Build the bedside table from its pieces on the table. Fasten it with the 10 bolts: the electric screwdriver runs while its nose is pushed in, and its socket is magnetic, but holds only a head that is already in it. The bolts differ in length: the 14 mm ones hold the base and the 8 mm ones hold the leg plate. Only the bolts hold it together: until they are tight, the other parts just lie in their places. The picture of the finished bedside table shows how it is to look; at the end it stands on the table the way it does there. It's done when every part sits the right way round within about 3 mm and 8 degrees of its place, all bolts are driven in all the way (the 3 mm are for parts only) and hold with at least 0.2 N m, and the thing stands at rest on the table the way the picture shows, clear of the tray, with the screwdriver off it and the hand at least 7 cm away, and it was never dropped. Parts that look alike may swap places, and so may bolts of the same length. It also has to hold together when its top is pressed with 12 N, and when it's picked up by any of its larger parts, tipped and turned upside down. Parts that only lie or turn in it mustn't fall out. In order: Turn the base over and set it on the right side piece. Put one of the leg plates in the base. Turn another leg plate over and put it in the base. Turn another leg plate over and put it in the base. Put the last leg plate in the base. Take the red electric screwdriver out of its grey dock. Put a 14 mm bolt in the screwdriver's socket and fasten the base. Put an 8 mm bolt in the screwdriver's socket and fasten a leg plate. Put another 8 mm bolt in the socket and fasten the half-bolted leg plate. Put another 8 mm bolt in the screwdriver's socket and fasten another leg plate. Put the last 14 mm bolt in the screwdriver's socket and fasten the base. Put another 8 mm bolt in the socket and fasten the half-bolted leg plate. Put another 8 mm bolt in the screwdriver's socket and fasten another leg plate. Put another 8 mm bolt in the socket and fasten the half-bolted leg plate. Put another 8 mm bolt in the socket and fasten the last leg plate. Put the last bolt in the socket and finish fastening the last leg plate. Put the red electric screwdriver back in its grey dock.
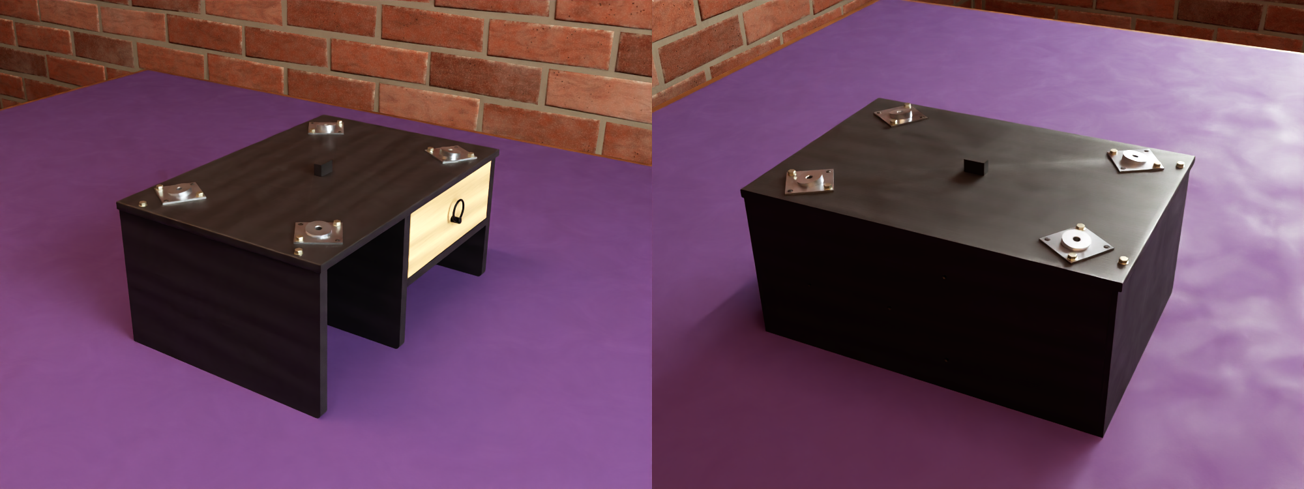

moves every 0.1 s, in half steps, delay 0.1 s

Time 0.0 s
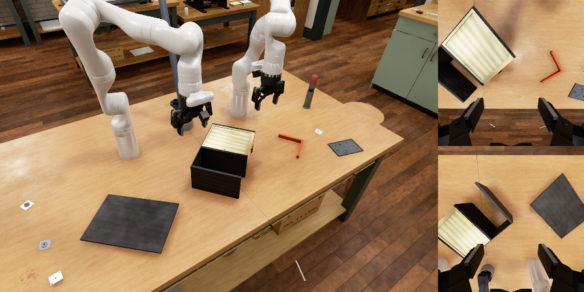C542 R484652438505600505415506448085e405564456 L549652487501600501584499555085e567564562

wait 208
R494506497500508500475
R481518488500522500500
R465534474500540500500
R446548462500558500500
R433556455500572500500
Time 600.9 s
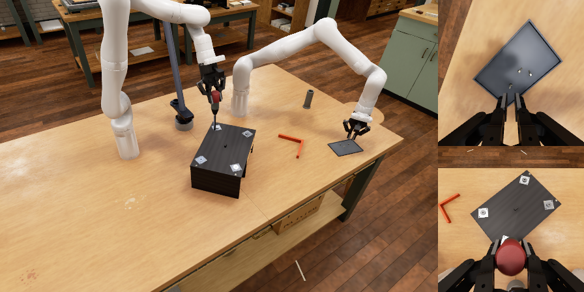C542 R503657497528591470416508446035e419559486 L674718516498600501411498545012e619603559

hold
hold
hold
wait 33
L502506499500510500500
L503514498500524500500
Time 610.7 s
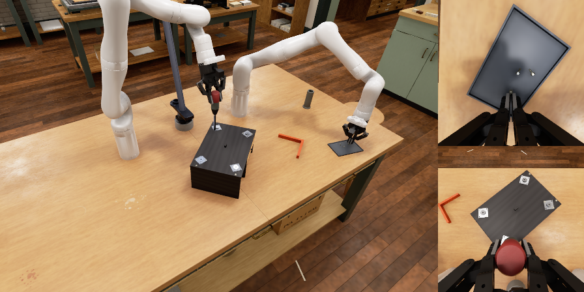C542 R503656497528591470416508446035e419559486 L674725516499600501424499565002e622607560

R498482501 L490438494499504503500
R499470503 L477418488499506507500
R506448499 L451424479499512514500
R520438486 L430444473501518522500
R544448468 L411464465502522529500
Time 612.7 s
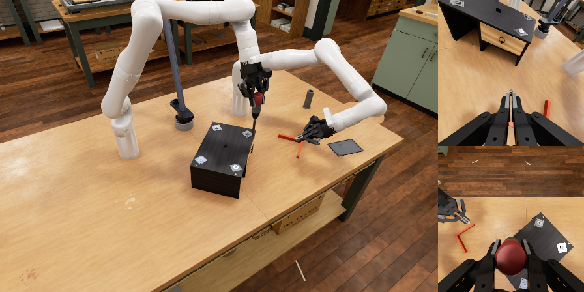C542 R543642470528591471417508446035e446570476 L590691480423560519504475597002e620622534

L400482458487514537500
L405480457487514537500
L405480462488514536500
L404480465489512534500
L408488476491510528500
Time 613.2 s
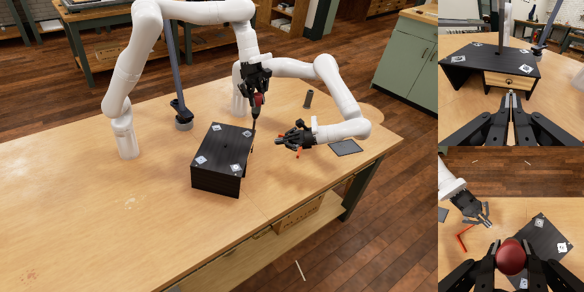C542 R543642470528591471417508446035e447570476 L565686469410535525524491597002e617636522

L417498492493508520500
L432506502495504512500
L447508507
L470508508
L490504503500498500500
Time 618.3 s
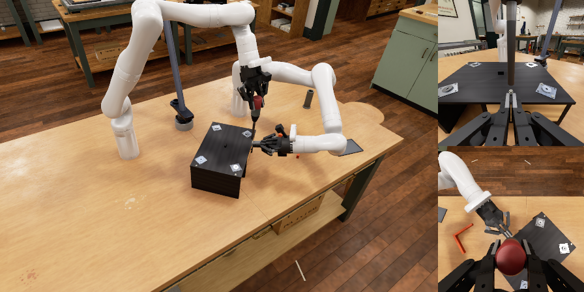C542 R543648470528591471417508446035e447571475 L546692468407524528529499596002e616642519

R498528501 L500518500
R498520501 L500512500
R500512500
R500508500
R500506500
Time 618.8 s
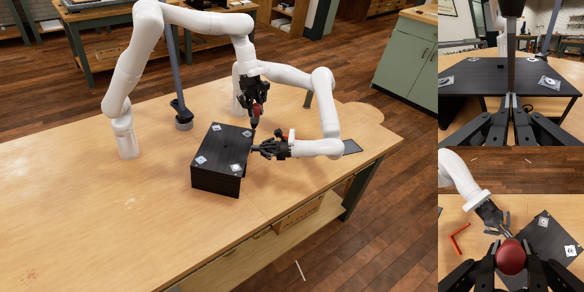C542 R543654470528591471417508446035e448571475 L546695468407524528529499596002e616644518

R500508500
R500512500
R498514501
hold
R500510500 L498494501499500503500
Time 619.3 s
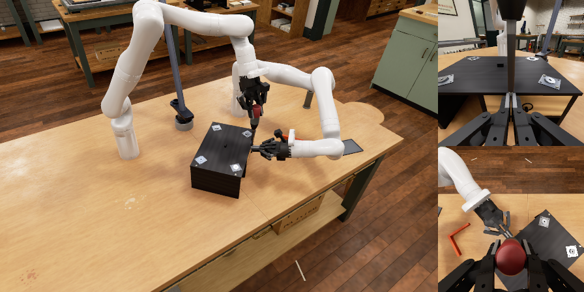C542 R543655470528591471417508445035e447571475 L546696468407525528529499596002e616644518

L498496501500500509500
R502510499 L498498501504500516500
R502510499 L497500499506500519500
L497500499506500519500
R502510499 L498498501506500519500
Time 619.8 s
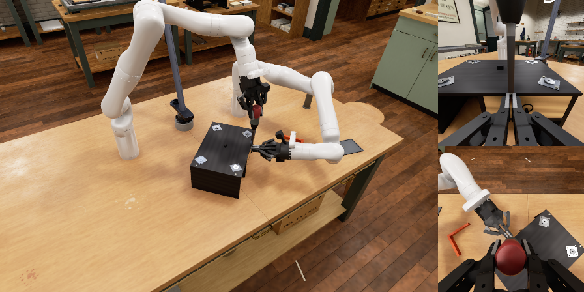C542 R543656470528591471416508446035e448571475 L546697468405513529529500596002e617652517

R503510498 L498498501504500516500
hold
R502506499
R500498500
R498494501
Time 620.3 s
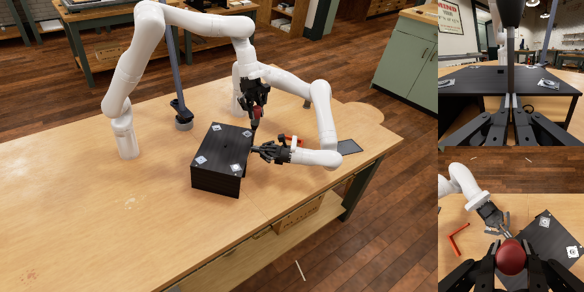C542 R544656469528592471417508446035e448572474 L546697468405506529529500596002e617657517

R500496500
R500498500
hold
hold
Re498496513 Le505512504
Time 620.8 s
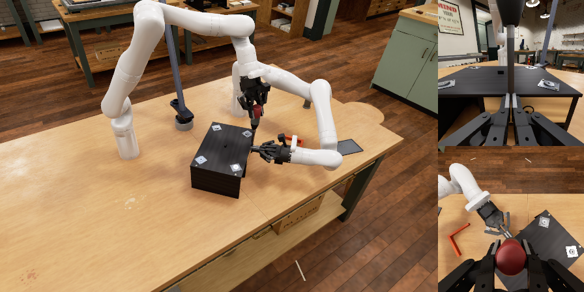C542 R544655469528591471417508446035e448571475 L546696468405506529529500596002e617657517

hold
hold
hold
hold
hold
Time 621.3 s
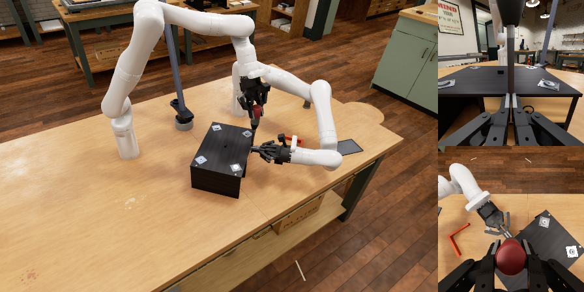C542 R544655469528591471417508446035e448571476 L546697468405506529529500596002e617658518

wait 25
L500500500500500500512
hold
hold
hold
R501490502 L510500497500494500500
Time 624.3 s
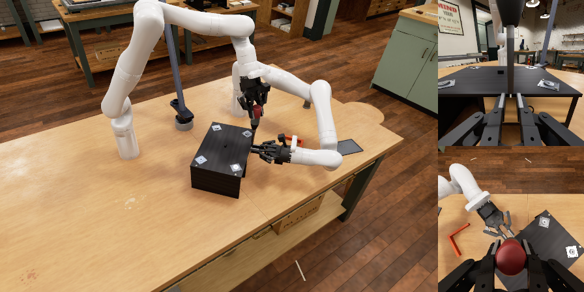C542 R544655469528591471417508446035e448571476 L546697468405505529529500596018e617659518

R503476501 L531500489500484500500
R498466508 L557500486505472497500
R484464521 L577502486514464492500
R465472540 L587504495530464483500
R442482560 L588506510546470476500
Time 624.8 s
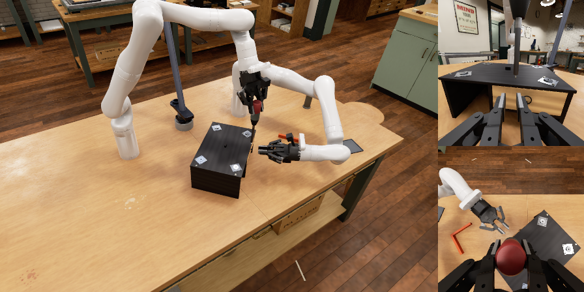C542 R540648474528591471417508446035e444569478 L562697466401510506505488599018e627653531

R429492574 L583506520556476473500
R425492579 L578508525559480471500
R423492576 L574506525559482471494
R422492574 L571508529560482473500
R422494574 L571508531560480473500
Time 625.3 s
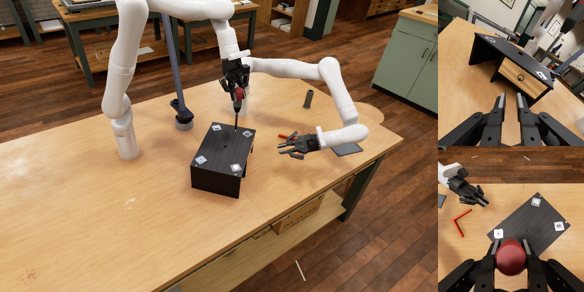C542 R522646492528591471417508445035e430562486 L580699471405531499481444581018e627635538

R426502572 L571508531560476473500
R441514559 L570508530559470471500
R466528533 L571510531557464470500
R487530510 L569508532555462471500
R498516504 L571508531553462472500
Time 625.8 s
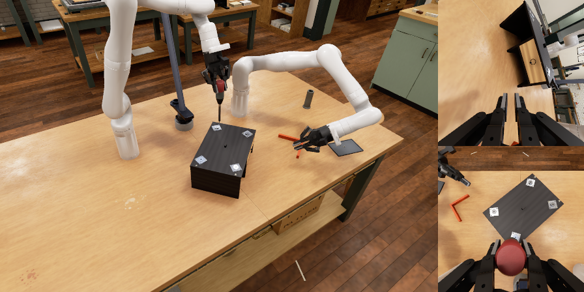C542 R507651506528591470417508446035e424560489 L602703480417556497445420525012e622620540

R501502502 L571506529550462471500
L573506528550460471500
L574508529548456471500
L572510530543450471500
L575508531539446471500
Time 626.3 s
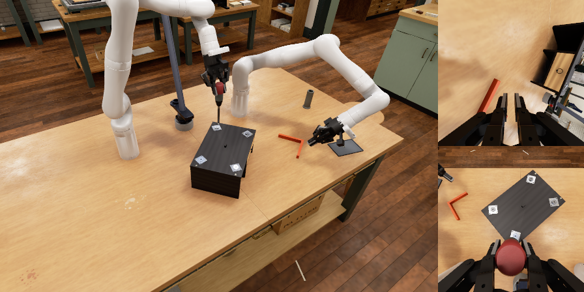C542 R508652506528591471417508446035e425560489 L622706489435576497429439464012e616610540

L576508533536444470500
L573506532534444471500
L570506530533444472500
L570510530531444473500
L569510528526442474500
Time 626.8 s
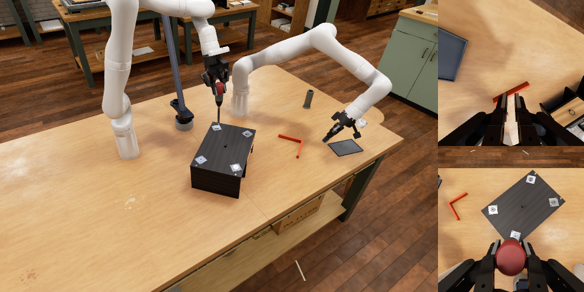C542 R508652506528591471417508446035e425560489 L642708500458591496451474417012e610602540

L573508528523440471500
L575506531518436471500
L574506529514434472500
L571506529512436473500
L566512527510440473500
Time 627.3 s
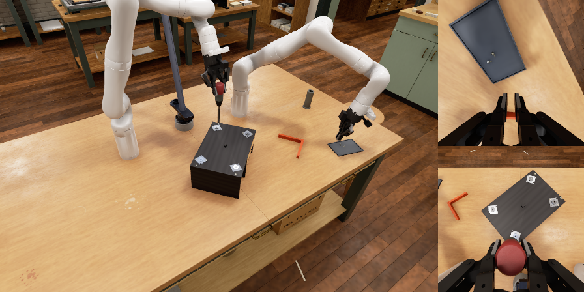C542 R508652506528591471417508446035e425560489 L659708509482598494499494400012e605596538

L558526525510448476500
L547542522509456479500
L527548512507474487500
L512544505503490494500
L502526499501498497500
